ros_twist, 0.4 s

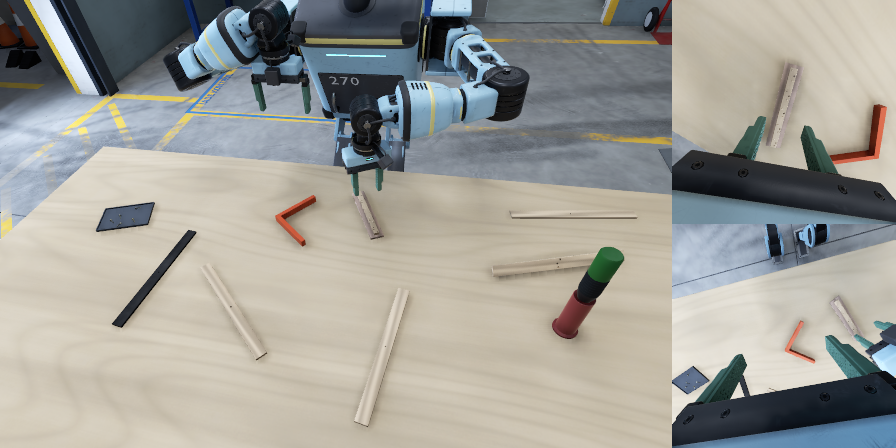R 410 -136 280, 0 0 -100, 0 100 0, 110. L 492 88 107, 0 0 -100, 47 -88 0, 50. Base. Camera 1268 239 767, -68 -21 -70, -23 97 -7

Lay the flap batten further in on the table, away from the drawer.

right_twist: {linear: {x: 0.000, y: 0.000, z: 0.000}, angular: {x: 0.00, y: 0.00, z: 0.00}}
right_gripper: {position: 0.110}
left_twist: {linear: {x: -0.005, y: -0.002, z: -0.017}, angular: {x: 0.00, y: 0.00, z: 0.00}}
left_gripper: {position: 0.043}
cmd_vel: {linear: {x: 0.000, y: 0.000}, angular: {z: 0.000}}
